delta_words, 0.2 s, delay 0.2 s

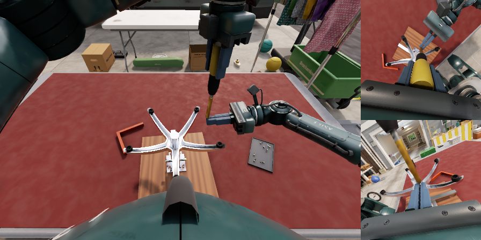R 96 372 343, -99 16 -1, 2 17 99, 2. L 83 191 345, -1 100 -1, 43 -1 -90, 34. Base. Head 0 47. Camera 601, 0 73 68, 100 0 0

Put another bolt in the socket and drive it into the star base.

R away 3 tipaway 9 close 2 L down 1 near 1 tipaway 1 ccw 10 close 34 B500500500
